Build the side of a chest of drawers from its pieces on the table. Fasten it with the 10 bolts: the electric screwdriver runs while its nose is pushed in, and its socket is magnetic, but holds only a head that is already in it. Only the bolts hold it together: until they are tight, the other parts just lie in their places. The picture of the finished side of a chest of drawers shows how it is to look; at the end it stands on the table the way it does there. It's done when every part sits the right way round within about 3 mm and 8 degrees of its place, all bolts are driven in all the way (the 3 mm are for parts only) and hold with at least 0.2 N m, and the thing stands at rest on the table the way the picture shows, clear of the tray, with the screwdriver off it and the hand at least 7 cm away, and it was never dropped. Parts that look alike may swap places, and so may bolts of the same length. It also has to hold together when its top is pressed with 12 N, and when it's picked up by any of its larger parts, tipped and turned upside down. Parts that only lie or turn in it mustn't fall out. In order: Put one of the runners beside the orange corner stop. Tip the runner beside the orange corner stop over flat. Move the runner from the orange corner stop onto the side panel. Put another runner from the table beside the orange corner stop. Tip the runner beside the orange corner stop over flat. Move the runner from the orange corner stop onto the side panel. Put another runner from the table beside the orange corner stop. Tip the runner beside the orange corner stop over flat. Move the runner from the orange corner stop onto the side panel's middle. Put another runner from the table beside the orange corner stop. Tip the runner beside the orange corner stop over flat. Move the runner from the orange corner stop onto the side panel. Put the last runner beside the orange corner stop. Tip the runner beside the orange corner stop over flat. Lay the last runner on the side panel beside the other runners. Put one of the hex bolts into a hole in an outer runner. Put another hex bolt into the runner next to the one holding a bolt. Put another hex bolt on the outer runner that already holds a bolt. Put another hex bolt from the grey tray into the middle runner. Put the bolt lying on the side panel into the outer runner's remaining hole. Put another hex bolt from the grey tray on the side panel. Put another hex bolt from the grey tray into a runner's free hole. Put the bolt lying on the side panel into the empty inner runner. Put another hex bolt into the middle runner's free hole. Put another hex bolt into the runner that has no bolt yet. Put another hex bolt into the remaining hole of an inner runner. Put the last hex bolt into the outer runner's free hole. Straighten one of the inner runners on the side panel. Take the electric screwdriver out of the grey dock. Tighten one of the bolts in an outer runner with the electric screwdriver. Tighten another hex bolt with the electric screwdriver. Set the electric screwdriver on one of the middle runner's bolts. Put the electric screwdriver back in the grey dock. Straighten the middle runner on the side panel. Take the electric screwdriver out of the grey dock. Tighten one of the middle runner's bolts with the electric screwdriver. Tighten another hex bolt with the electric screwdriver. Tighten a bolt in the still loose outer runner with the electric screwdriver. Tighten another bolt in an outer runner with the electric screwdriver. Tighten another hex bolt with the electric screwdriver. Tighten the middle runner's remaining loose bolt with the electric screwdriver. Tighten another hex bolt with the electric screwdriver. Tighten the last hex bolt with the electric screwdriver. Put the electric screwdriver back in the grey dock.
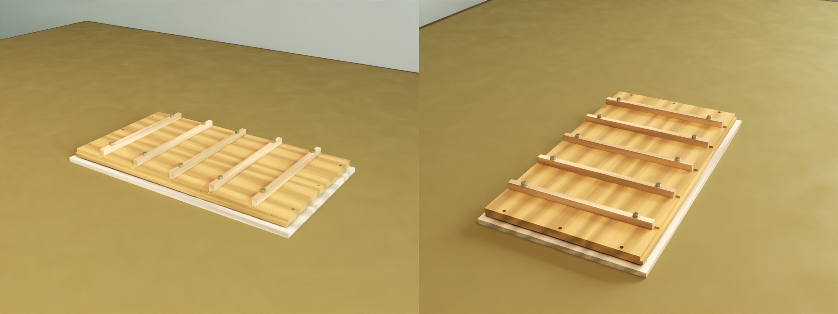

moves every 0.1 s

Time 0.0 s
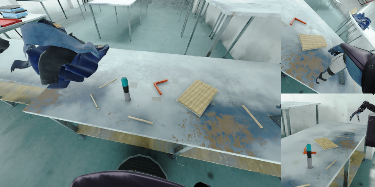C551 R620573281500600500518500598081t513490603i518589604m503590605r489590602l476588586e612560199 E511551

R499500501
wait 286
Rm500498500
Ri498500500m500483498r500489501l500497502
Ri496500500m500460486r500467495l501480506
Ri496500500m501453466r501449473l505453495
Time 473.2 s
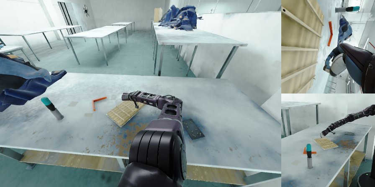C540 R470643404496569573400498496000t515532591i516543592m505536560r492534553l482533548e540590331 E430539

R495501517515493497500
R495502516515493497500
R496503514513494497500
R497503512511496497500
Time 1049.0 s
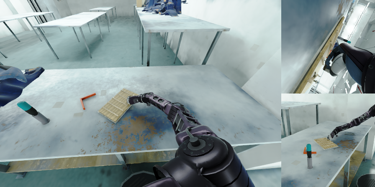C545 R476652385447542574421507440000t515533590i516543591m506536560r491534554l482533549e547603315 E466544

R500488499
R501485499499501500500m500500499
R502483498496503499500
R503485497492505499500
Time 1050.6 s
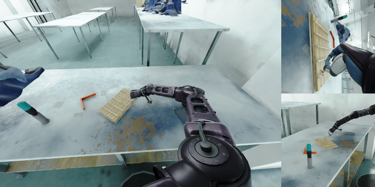C545 R486644380479587544402486483000t515533590i516543591m506536560r491534554l482533548e559581323 E466544

R506499496484510498500
R506500496484510498500
R506500496484510499500t500501499
R506500496484511499500
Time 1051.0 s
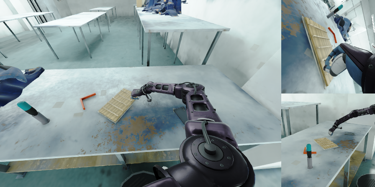C545 R489645378487596525401486501000t515533590i516543592m506536560r491534554l482533548e558578324 E466544

R506499497484511498500
R506499497484510498500
R506500497484510498500
R507501497484510498500
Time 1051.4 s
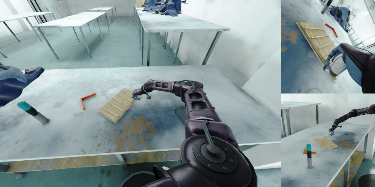C545 R492645377491600504402491519000t515533590i516543592m506536560r491534554l482533548e556576326 E466544

R507500497484510499500
R506502497485509499500
R504505497487508499500i500499499
R503509497491506499500
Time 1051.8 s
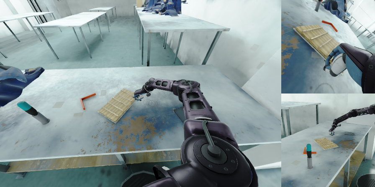C545 R494646376492599485405497532000t515533590i516543592m506536560r491534554l482533548e553576327 E466544

R503515498495503499500
R502519498
R500520499500501500500
R500520499
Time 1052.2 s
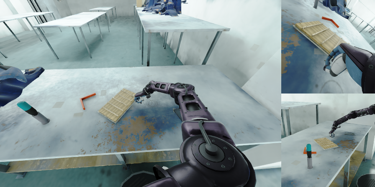C545 R495654375492597479407500536000t515533590i516543591m506536560r491534554l482533548e549581326 E466544

R500518500
R500514500
R499510499
R499505499
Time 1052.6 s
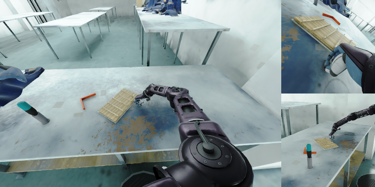C545 R495660375492597479407500536000t515533590i516543591m506536560r491534554l482533548e545586325 E466544

hold
hold
hold
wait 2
Rt500501500
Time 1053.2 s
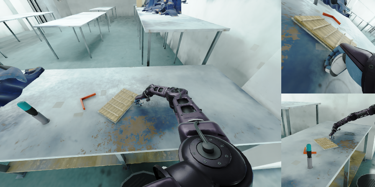C545 R495661375492597479407500536000t515533590i516543591m506536560r491534554l482533548e544586325 E466544

R500499498t500499500i500501500
Rt500497500i500503500
Rt500495500i499505500
R500499499t500495500i499508500m500500501r500500501l500500501
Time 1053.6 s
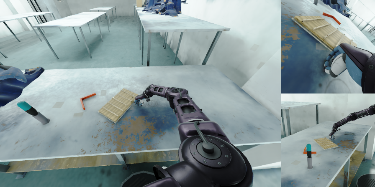C545 R495661375492598479407500536000t515530590i516545591m506536560r491534554l482533548e545586325 E466544

Rm500500502l500500502
hold
Rm500500502r500500501
Ri500501500
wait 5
R500498500
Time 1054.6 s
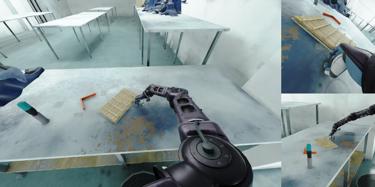C545 R495661375492597479407500536005t515526590i515552591m506536562r491534555l482533550e545586325 E466544

R502495501
R503492503t500503499i500498499
R504490505t501508497i501493497m500500498r500500498l500500499
R505491508t501514493i502488494m500500497l500500498
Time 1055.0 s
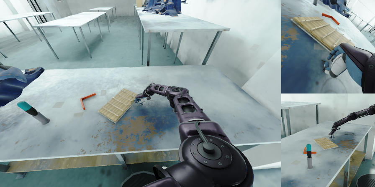C545 R496658377492598479407500536001t515530589i515550590m506536562r491534555l482533549e545585326 E466544

R506492509t502515492i503487493r500500498
R505494508t499494503i499505504m500500502r500500502l500500501
R503496503m500500502l500500502
hold
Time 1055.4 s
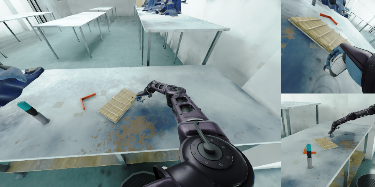C545 R499656380492597479407500536000t515531589i515548591m506536562r491534555l482533549e542585326 E466544

Rm500500501
hold
hold
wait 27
R498501497500501500500
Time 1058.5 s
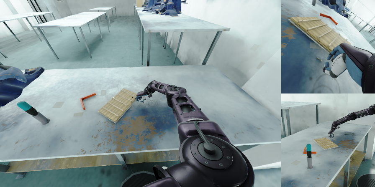C545 R499656380492597479407500537002t514528590i515550592m506536562r491534556l482533550e542585326 E466544

R497502494500502500500
R495504491500503500500
R494504489500504500500
R494505489501504500500
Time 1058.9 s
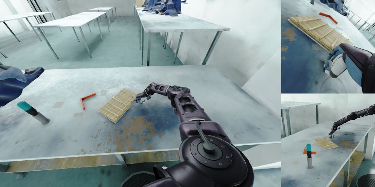C545 R497658377491597479408500540002t514528590i515550592m506536562r491534556l482533550e546584326 E466544

R495505491501503500500
R497505493500502500500
R499504496
R500504498
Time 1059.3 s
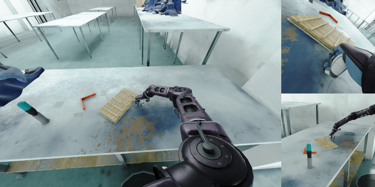C545 R495660375491598480410500543002t514528590i515550592m506536562r491534556l482533550e548584325 E466544

R500503499
hold
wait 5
R500500499
R500501499
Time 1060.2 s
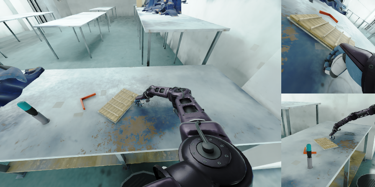C545 R496661375491598480410500543002t514528590i515550592m506536562r491534556l482533550e548585325 E466544

hold
R500501498
hold
Rt500505501i500495500
hold
Ri500495500
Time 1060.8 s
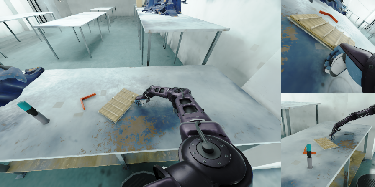C545 R496661375490598480410500543000t514532590i515547592m506536562r491534556l482533550e548585325 E466544

R499501499t500503500i500495499
Rt500503500
Rt500499500i500499500
Rt500500499i500498499m500500498r500500498l500500499
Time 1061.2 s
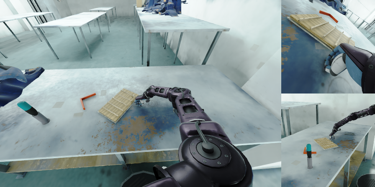C545 R496661375491598480410500543000t515533590i516544592m506536562r491534556l482533550e548585325 E466544

Rm500500497l500500498
Rt500502499r500500497
Rm500500498l500500498
Rm500500498r500500498
Rl500501498
R500500499t500502500
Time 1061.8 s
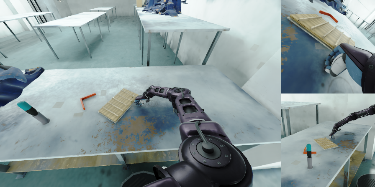C545 R496661375490598480410500543000t515533590i516544591m506536558r491534552l482533547e547585325 E466544

R500497499
R500494498t500501500
R500489499l500500501
R500484499
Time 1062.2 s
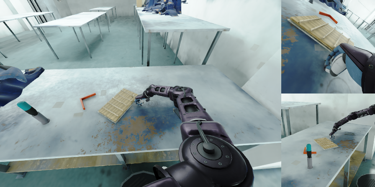C545 R496658375491598480410500543000t515533590i516544592m506536558r491534552l482534546e549584325 E466544

R500480500
R499478500
R500476499
R501477498m500500501
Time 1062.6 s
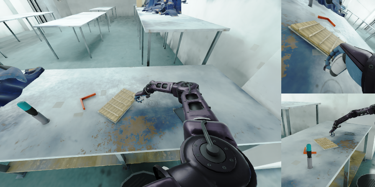C545 R496649375491598480410500543000t514533590i516544592m506536558r491534552l482534547e553578326 E466544

R501480498
R500484498r500500501
R499491498
hold
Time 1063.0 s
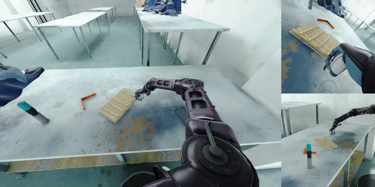C545 R496644375491598480410500543000t514533590i516544592m506536559r491534552l482534547e556574326 E466544

R500499499
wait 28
Rt501501499
hold
Ri500499500
